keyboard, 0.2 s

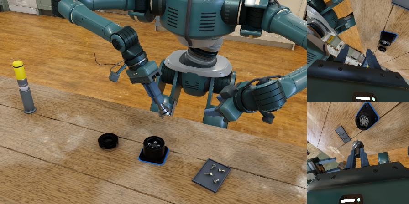R 18 488 763, 47 86 -19, -55 45 71, 14. L 185 472 710, -39 60 70, -65 36 -67, 52. Base. Camera 676, 1 55 84, 100 -1 0

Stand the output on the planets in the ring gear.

R> a1 f8 s5 i4 e7 j2 x14 L> d23 f4 s5
